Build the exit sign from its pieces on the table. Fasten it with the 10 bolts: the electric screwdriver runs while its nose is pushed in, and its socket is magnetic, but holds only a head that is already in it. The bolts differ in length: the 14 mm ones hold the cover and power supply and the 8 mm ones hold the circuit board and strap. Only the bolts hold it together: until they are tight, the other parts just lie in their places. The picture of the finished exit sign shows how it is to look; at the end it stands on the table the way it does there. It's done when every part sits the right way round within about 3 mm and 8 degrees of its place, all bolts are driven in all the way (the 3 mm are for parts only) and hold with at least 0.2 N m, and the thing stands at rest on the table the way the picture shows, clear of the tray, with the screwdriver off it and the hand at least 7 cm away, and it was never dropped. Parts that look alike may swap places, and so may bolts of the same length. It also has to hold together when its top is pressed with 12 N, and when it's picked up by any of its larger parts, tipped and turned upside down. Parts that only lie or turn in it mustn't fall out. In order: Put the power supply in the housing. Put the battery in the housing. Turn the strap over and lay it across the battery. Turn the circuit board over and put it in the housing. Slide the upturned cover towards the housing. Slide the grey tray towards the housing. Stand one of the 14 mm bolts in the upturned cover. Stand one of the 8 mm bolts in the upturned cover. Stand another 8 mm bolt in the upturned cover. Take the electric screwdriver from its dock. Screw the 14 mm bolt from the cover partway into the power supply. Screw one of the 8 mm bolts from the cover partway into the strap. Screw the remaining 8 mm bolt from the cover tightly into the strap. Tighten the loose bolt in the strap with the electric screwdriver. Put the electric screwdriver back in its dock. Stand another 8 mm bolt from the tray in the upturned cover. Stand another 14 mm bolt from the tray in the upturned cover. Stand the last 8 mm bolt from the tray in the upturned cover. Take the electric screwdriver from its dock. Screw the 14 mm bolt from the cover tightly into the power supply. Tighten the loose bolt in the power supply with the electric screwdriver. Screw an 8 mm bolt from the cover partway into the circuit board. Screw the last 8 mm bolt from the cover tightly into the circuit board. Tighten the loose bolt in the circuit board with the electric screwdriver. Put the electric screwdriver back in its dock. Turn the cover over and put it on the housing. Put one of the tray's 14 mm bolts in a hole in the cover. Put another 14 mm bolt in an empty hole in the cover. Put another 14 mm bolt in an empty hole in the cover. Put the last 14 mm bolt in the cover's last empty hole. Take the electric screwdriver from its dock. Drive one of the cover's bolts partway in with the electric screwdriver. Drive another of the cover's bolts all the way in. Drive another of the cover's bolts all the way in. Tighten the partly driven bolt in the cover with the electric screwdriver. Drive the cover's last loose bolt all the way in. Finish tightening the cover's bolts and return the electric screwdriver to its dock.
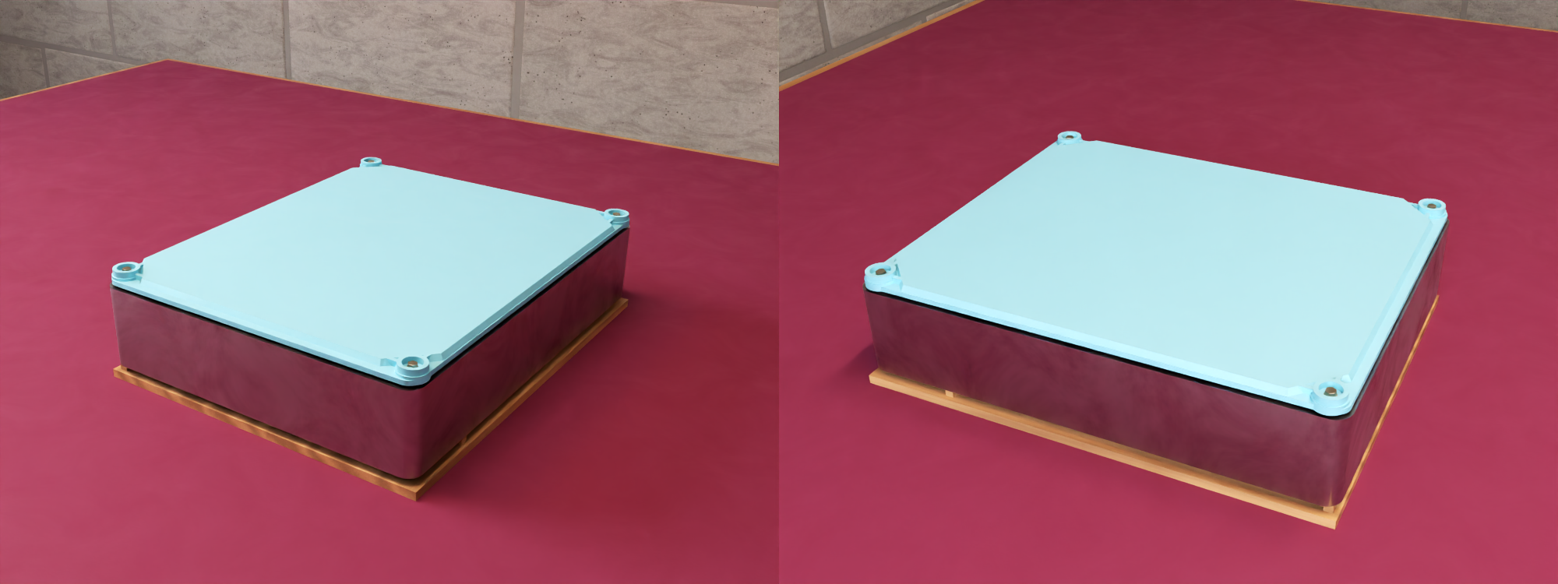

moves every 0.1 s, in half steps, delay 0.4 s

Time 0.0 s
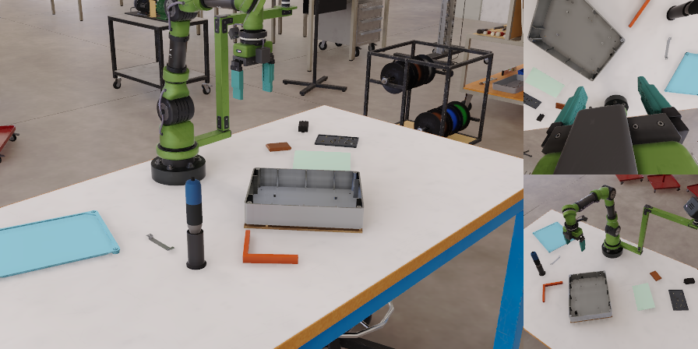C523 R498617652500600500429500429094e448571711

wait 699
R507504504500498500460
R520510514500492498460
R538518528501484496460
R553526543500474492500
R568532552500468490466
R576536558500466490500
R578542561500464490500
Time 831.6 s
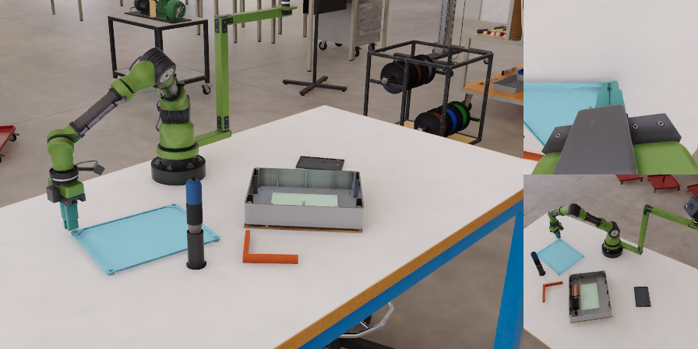C523 R382696620500600501429499571005e437601659

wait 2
R500502498
R500504500
R500504500
R500504500
R500504500
R500504502
R500504502
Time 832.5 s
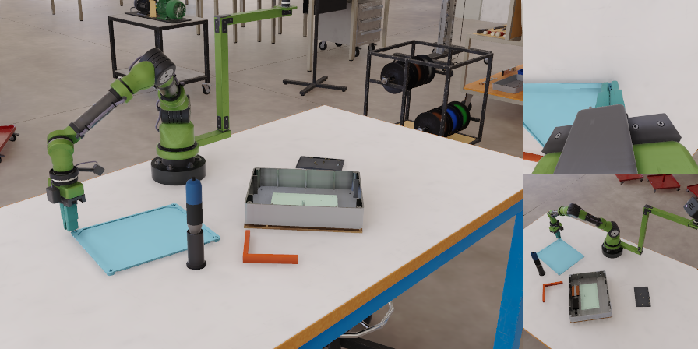C523 R382697620500600501429499571005e437601659

R500504500
R500504500
R500504500
R500504500
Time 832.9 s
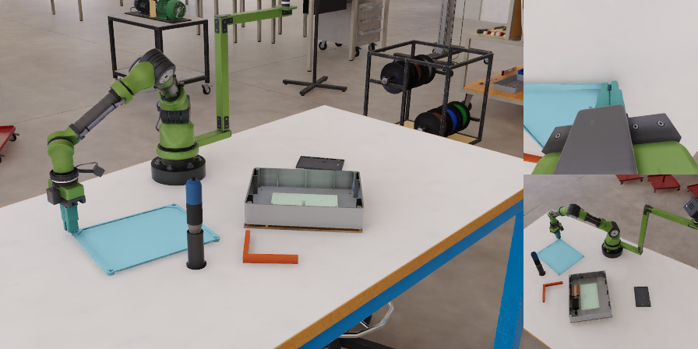C523 R382698620500600501429499570005e437601658

R500504500
R500500500
hold
hold
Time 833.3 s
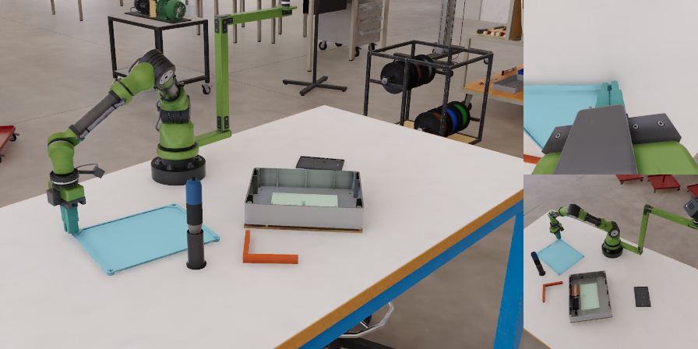C523 R382698620500600501429499571005e437602658

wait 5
R500500498
hold
R500502500
hold
hold
hold
R502500500
R502500501
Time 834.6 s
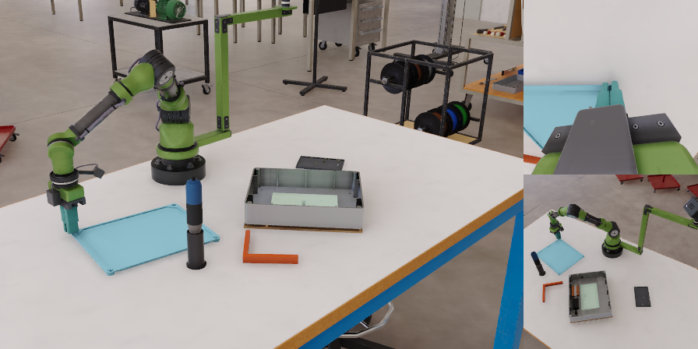C523 R382699620500600501429499571005e437602658

R500500500
hold
hold
hold
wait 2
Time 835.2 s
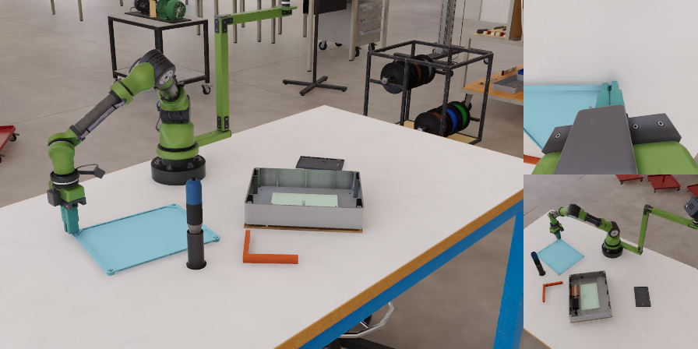C523 R382699620500600501429499571005e437602658

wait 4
R500502500
R500504500
R498504500
R498504500
hold
R500500500
hold
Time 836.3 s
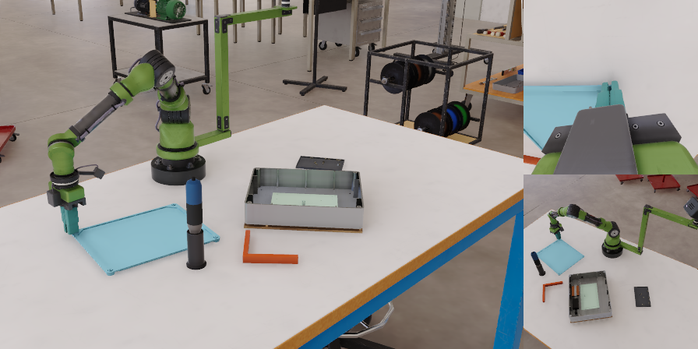C523 R382699620500600501429499571005e437602658

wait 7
R500498500
hold
R500498500
hold
hold
